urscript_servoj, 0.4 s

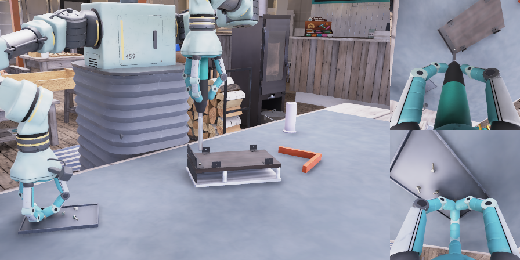R joints 70 61 -84 81 -125 92 -89, 500 -458 3, 0 0 -100, -14 -99 0, 0, tips 0 -7 133, 7 4 133, -7 4 133. L joints 99 -3 -87 64 -124 118 93, 539 -79 227, 1 0 -100, 42 91 1, 27, tips 0 21 146, 20 -12 146, -18 -10 146. Torso joints 308. Base. Camera 1268 -629 389, -78 57 -26, 59 81 1
servoj([1.2248, 1.0685, -1.4636, 1.4200, -2.1903, 1.6071, -1.5519]) # right
rq_move(255) # right
set_thumb([0.000, -0.007, 0.133]) # right
set_index([0.007, 0.004, 0.133]) # right
set_middle([-0.007, 0.004, 0.133]) # right
servoj([1.7303, -0.0526, -1.5143, 1.1226, -2.1606, 2.0565, 1.6300]) # left
rq_move(206) # left
set_thumb([0.000, 0.021, 0.146]) # left
set_index([0.020, -0.012, 0.146]) # left
set_middle([-0.018, -0.010, 0.146]) # left
set_torso([0.308])
set_base([0.000, 0.000, 0.0000])

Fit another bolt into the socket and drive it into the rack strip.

servoj([1.2604, 1.0828, -1.4676, 1.4541, -2.1970, 1.6491, -1.5514]) # right
rq_move(254) # right
set_thumb([0.000, -0.003, 0.131]) # right
set_index([0.001, -0.001, 0.128]) # right
set_middle([-0.001, 0.000, 0.129]) # right
servoj([1.7338, -0.0578, -1.5041, 1.1146, -2.1529, 2.0576, 1.6289]) # left
rq_move(233) # left
set_thumb([0.001, -0.003, 0.133]) # left
set_index([-0.013, 0.006, 0.123]) # left
set_middle([0.014, 0.005, 0.124]) # left
set_base([0.000, 0.000, 0.0001])
